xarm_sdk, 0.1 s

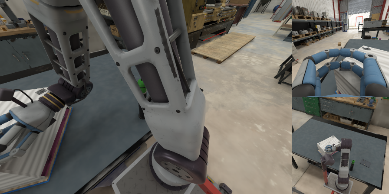R 586 377 201, -36 93 -8, 93 36 -5, 0, tips 18 -8 130, 18 6 130, -18 8 131, -18 -9 131. Base. Camera 311 138 443, 53 -45 -72, -65 -76 0
arm.set_servo_cartesian([585.9, 377.0, 200.9, -148.4, -84.6, 79.5])
arm.set_gripper_position(0)
arm.move_thumb(18.4, -7.5, 129.6)
arm.move_index(18.4, 6.0, 129.5)
arm.move_middle(-18.4, 8.1, 130.9)
arm.move_ring(-18.4, -9.3, 130.8)
base.move(0.0, 0.0, 0.0)

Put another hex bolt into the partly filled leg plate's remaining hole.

arm.set_servo_cartesian([585.8, 377.0, 198.2, -148.5, -84.6, 79.6])
arm.move_thumb(18.4, -7.4, 129.8)
arm.move_index(18.4, 4.8, 128.8)
arm.move_middle(-18.4, 4.3, 128.9)
arm.move_ring(-18.4, -5.4, 128.8)
base.move(0.0, 0.2, 0.0)
